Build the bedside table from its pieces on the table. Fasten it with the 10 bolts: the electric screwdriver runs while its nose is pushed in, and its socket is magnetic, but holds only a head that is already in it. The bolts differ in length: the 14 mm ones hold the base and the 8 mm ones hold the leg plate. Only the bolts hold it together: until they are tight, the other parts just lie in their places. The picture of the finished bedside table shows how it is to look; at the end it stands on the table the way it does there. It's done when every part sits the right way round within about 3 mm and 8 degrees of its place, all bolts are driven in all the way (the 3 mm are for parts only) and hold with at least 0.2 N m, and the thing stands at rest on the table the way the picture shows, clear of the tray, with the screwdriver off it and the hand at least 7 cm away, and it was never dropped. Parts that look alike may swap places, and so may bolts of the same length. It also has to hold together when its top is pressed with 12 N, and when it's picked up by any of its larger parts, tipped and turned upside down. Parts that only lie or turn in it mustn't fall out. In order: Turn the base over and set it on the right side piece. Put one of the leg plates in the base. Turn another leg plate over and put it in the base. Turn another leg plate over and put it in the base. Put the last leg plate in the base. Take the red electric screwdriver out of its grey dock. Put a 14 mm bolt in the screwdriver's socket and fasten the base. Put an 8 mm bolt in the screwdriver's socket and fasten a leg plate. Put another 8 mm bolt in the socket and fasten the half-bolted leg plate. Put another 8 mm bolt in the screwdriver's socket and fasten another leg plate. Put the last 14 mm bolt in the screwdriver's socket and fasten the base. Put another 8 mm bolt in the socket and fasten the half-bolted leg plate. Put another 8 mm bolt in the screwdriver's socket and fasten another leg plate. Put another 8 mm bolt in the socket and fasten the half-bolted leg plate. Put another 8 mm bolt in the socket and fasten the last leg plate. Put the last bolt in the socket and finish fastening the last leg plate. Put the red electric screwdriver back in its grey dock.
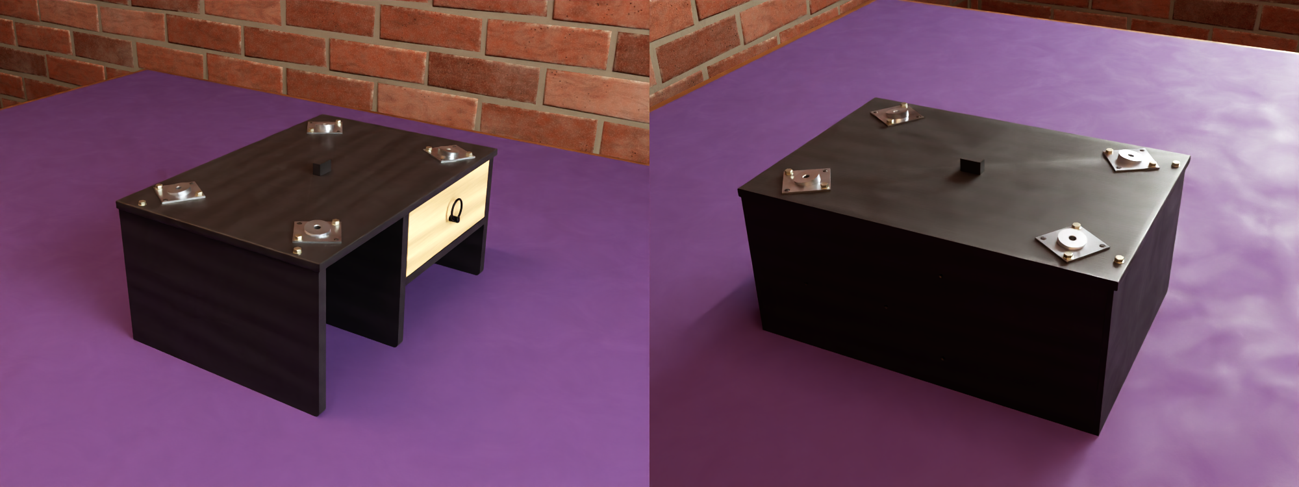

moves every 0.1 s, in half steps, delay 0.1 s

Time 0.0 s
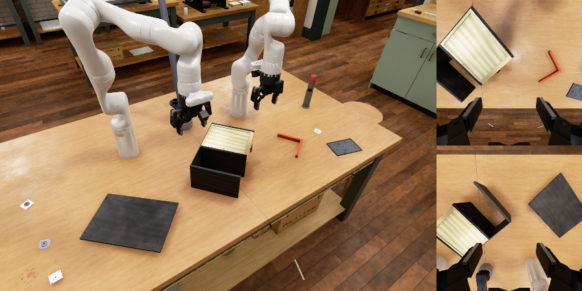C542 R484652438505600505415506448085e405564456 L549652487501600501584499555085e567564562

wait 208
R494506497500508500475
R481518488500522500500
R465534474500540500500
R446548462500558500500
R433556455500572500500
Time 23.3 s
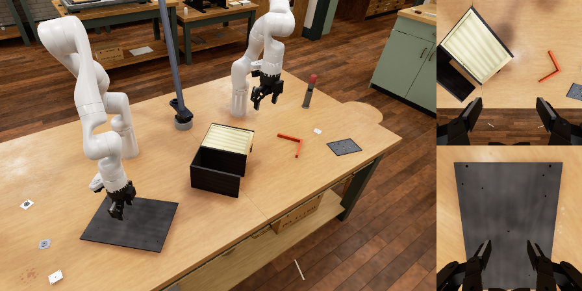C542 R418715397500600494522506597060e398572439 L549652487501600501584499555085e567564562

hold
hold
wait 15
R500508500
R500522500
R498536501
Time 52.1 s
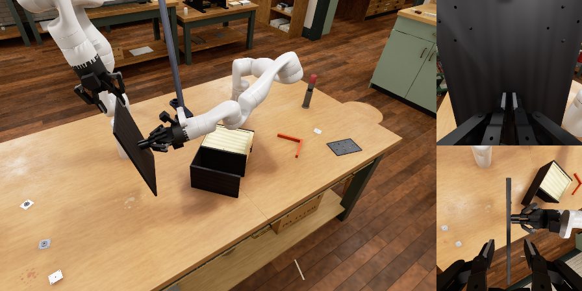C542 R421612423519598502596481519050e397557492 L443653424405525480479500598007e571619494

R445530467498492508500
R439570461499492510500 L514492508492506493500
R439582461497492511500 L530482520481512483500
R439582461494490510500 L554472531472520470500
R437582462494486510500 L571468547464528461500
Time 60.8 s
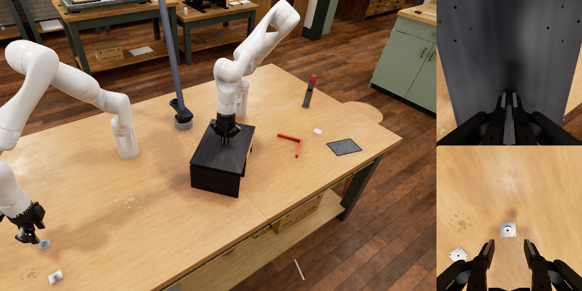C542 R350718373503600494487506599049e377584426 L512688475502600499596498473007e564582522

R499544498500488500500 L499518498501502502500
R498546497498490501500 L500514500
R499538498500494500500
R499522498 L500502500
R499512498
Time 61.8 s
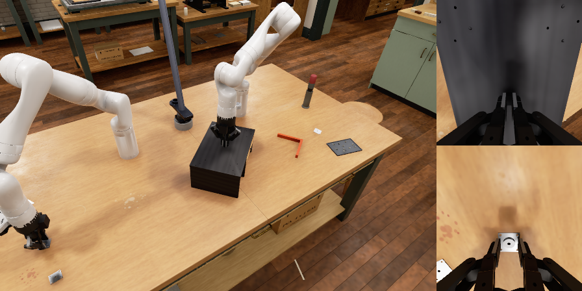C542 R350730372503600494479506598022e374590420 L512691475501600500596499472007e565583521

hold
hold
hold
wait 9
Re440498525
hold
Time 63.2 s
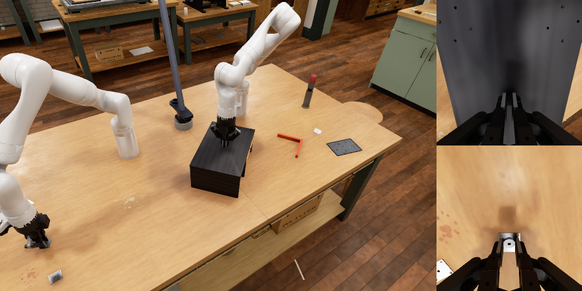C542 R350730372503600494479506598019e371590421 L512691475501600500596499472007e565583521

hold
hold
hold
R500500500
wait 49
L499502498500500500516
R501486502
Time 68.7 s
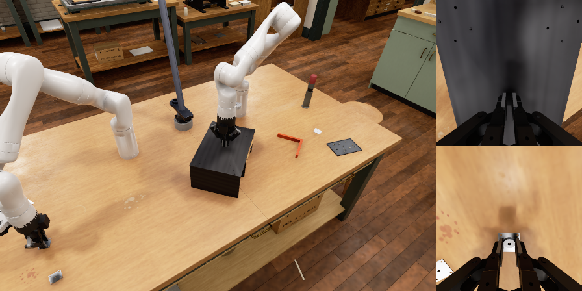C542 R350730372503600494479506598019e366590423 L512691475501600500596499472007e565583520

R503466501
R507440505498496501500 L501488502
R514424513500494500500 L500468500500500500527
R535428529500490500500 L508442502500498500500
R554444543502484499500 L521428513500494500500
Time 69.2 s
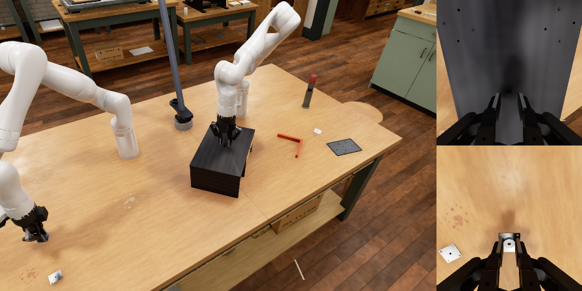C542 R352716374503600493476507597019e370580433 L512687475501600500596499472050e565581523

R574464557502478499500 L544440525500488500500
R576474565500476500500 L568472539500482500500
R581482569500476500500 L586500546500476500500
R581482569500476500500 L587512547500474500500
R580480568502476499500 L587518547503474501500
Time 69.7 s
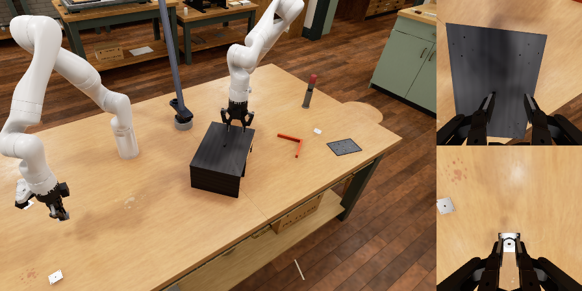C542 R372708390504600494457507590019e380569448 L527678483501600499599498487050e572572542

R578482569502476499500 L589520548503476501500
R578482569502476499500 L588522549500476500500
R580482568500476500500 L586522550500476500500
R581482567500476500500 L587520547500476500500
R580484565502476499500 L591518547500474500500
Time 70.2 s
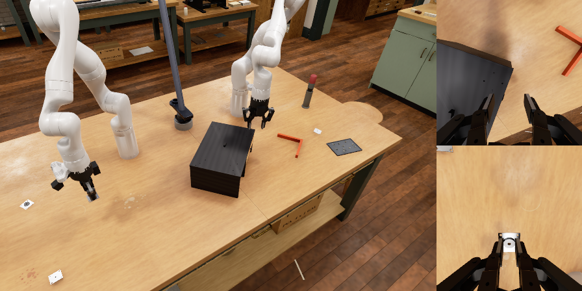C542 R394703408505600496438507578019e389562463 L550683496501600500599499510050e578569559

R579484566502476499500 L591518547500474500500
R579486566502476499500 L591518547502476499500
R579484566500476500500 L589518548502476499500
R579484566502476499500 L587518545500474500500e508498539
R579482566502474499500 L587520547500474500500
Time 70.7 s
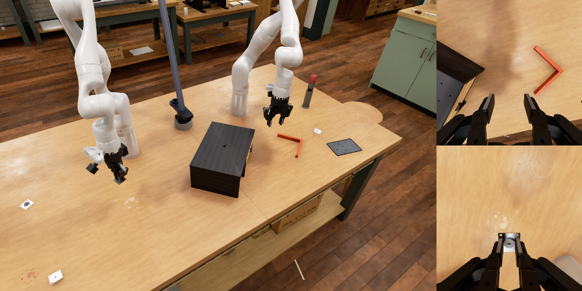C542 R417699428505600497420506560019e395558476 L575689510501600500593499536050e581568572

R578482564502476499500 L587520547500476500500
R579484563502476499500 L587520547502476499500
R580486565501476497500 L588520547501476497500
R582486564501476497500 L588522549499474498500
R582486564502476499500 L585522553500474500500
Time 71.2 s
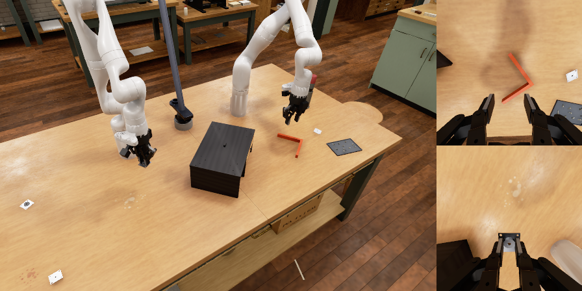C542 R437695444506600498410506543019e398557484 L596694521501600501584499554050e587570581

R582484564502476499500 L586522550500476500500
R579484566502476499500 L588522547500476500500
R579484566502474499500 L588522547502474499500
R580484568502474499500 L588520547501474497500
R582484568502476499500 L588520547499476498500
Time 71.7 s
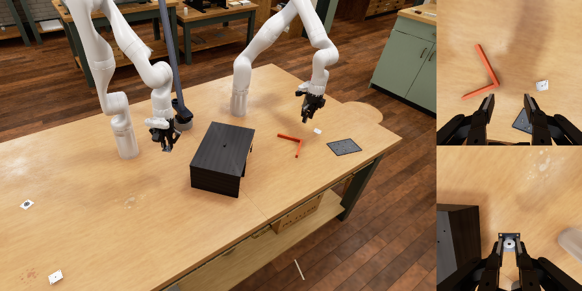C542 R458690462506600500402506521019e402557481 L619700533500600501569499572050e595575588

R582486568500476500500 L587522545500476500500
R580486568500476500500 L575532538502480499500
R579488566502476499500 L556546530502484499500
R579486563502476499500 L533550518500490500500
R579484563500476500500 L513546507
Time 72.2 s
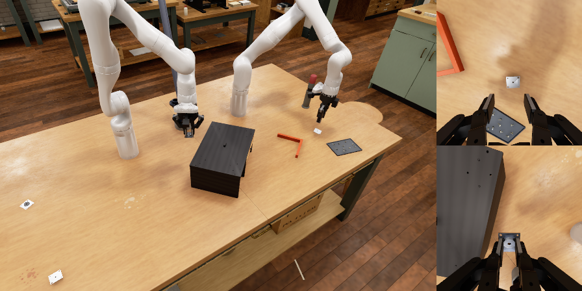C542 R482686482506600502400506496019e417561472 L638710543499600501554499584050e606584591

R580482565499476498500 L503528498
R580486568499476498500
R575498563500478500500 L500500500
R566516555500480500500
R544532537502486499500
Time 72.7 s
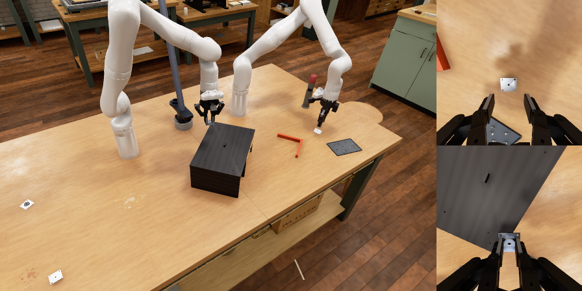C542 R501684498505600503403506478019e439568469 L639714543500600501554499584050e608585590

R520538519
R504528502
R499512498
hold
hold
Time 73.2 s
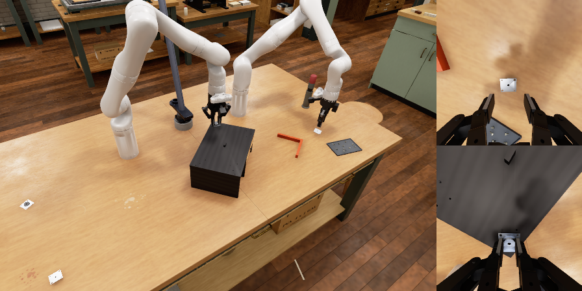C542 R505690502506600504404507473019e444571469 L639714543500600501554499584050e608585590

hold
hold
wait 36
R500508500498498501500 L499512498
R500520500 L497526499499498498500
R498524501 L495542498
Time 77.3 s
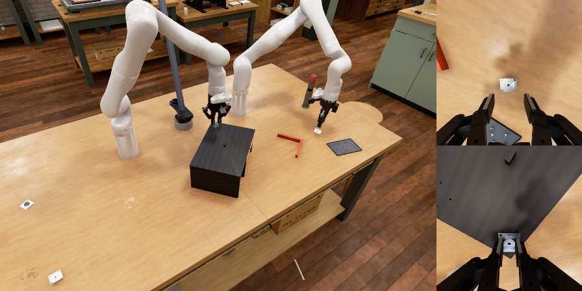C542 R505692501505600503404506472019e445571469 L638717543500600501554499584050e609586590

R498518501499500498500 L496548500
R500510500 L496542498
R500506500 L498530501
R500504500 L502514499
L499510503
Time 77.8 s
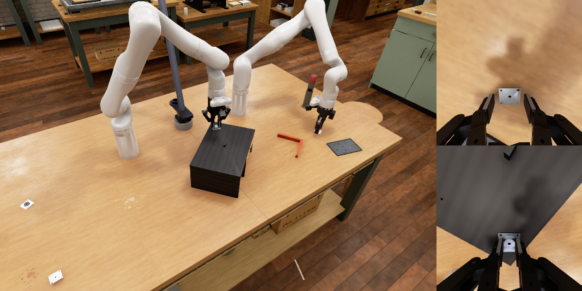C542 R505695502506600503404506472019e446572469 L638726543501600501554499584050e613591587

L500506500
L499504498500500500460
L499502498500500500460
L502500499500500500460
L499502498500500500490
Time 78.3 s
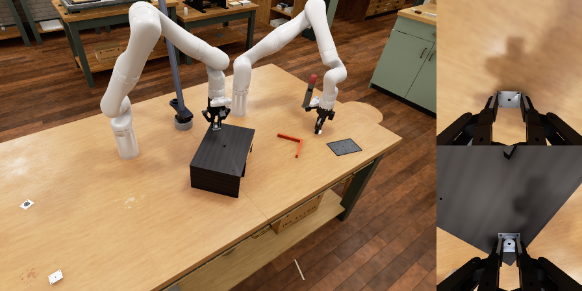C542 R505695502506600503404506472019e447572469 L638726543501600501554498584036e614591587

L499502498500498500490
L499502498500500500490
hold
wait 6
Le505506509
hold
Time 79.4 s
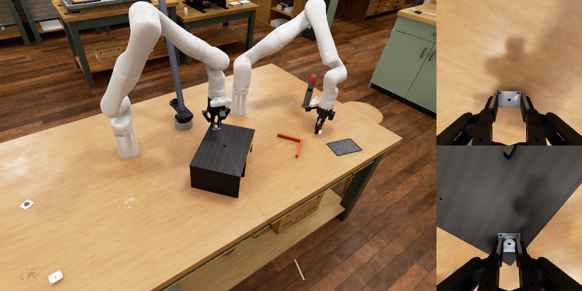C542 R505695502506600503404506472019e447572469 L638726543501600501554498584036e614591587

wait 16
R500502500500500500514
R500502500500500500512
hold
hold
hold
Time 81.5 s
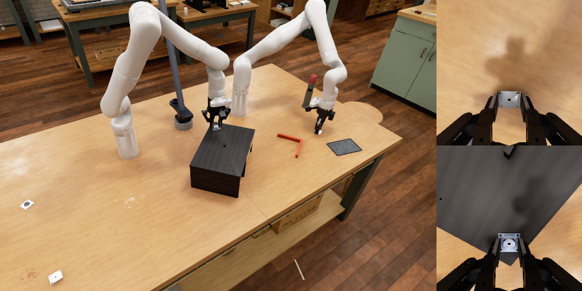C542 R505695502506600503404506473031e447572469 L638726543501600501554498584036e614592588

hold
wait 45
R500496500 L500496500
R499478498 L500480500
R499456498502504499517 L498456501500498500500
R502436495507514496500 L491432496499496503500
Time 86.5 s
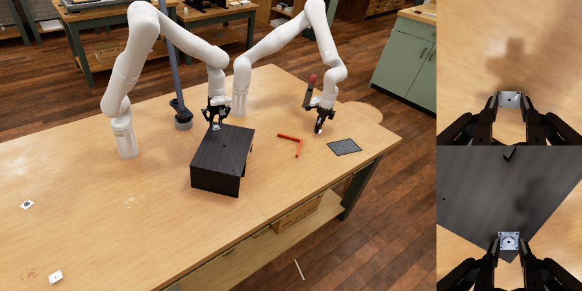C542 R505689501507600504404507475041e443570469 L637720543501600501553499585036e612589589

R502428487514526492500 L477420488498492508500
R501442477523544487500 L456422475495488516500
R499464470530558483500 L437434466493484525500
R498480464534564483500 L424446458492480527500
R501484465533564481500 L416454453492476530500
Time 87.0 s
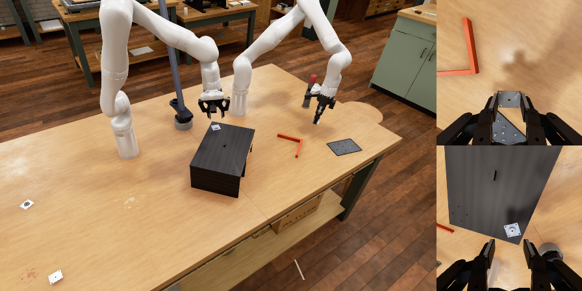C542 R504678494525595519405520524048e422563468 L623702534484599495539511591036e604582593

R502488467531560482500 L412458451491476533500
R501488469531558482500 L415458452491476533500
R499488466535554485500 L416460453491476533500
R500488468538550490500 L413460453488476532500
R500488468543548494500 L412460451488476532500
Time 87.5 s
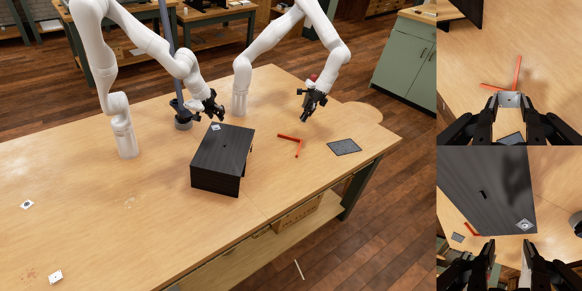C542 R503675486548583528432515572048e406560468 L601690521461590480513527596036e603581595

R498490469548546496500 L414458450491476533500
R499490466553546496500 L414458450491476533500
R499488466557546495500 L414460450490476535500
R499486466560546496500 L414458450495478535500
R501486465563546497500 L412458451498484538500
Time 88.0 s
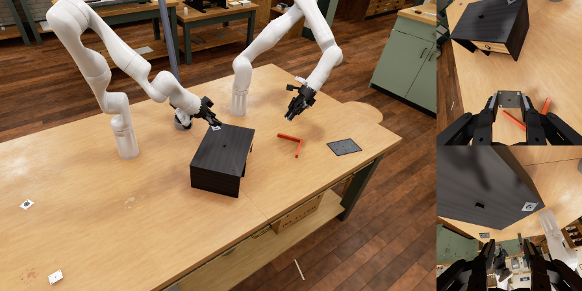C542 R502673479563566540464479591048e395567449 L583680509444576466487532594036e603582598

R498486464564544499500 L410456450502486540500
R498486464564540500500 L412458451502486540500e525520483
R498484464569532505500 L411458452502486540500
R496484465575522506500 L410460454500486541500
R497484463575518506500 L412458453499486539500
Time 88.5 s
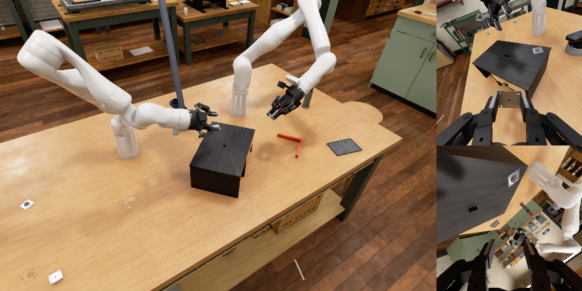C542 R501668470577538551496422563048e384585423 L559667495424550459464520591036e609587593

R499486466575518506500 L413458455501486538500
R504486470572518505500 L413458455501486538500
R510486473567516505500 L415460456501486538500e544548475
R527488491558512504500 L421464453501488534500
R544494509543510503500 L423472454502490529500
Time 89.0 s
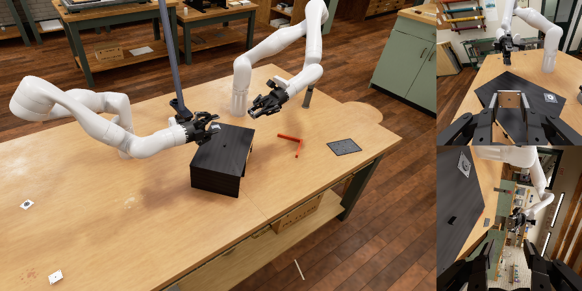C542 R506664466583510554507400507048e380608405 L538658482417525451450505587036e619597586

R544496521523506501500 L431484459502492520500
R533498518507502501500 L438494464500494512500
R518498511 L451500470499496507500
L462506478
R501500502 L480506489
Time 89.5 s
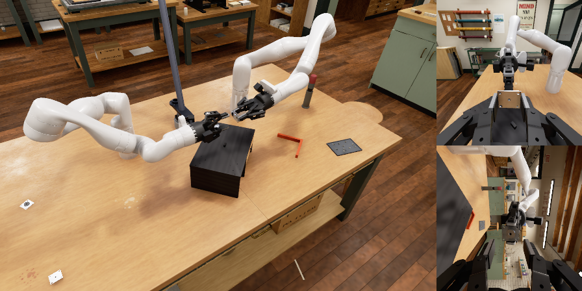C542 R511663469584506554507400500048e387615400 L525657474416518448447500585036e626609574

hold
L500500500
hold
hold
hold
hold
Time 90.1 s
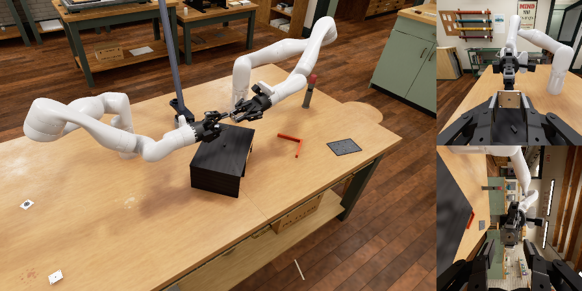C542 R511663469584507554507400501048e387615400 L525657474417518448447500585036e627610573

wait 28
R508500507502504499500
R521500513502508499500
R523502517502508499500
R519500512
R512500509
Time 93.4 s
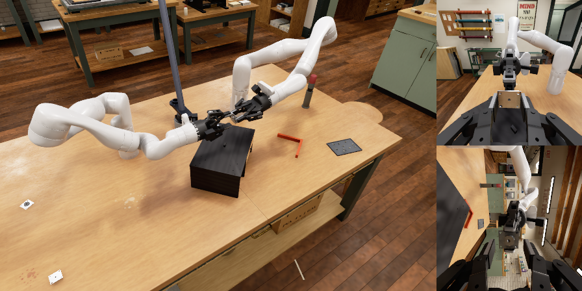C542 R515664472587505550506400499048e390619398 L525657474417518448447500585036e627610573

R508500507500502500500
R505500502
R504500502500500500460
R503500501500500500460
R500500500500500500460
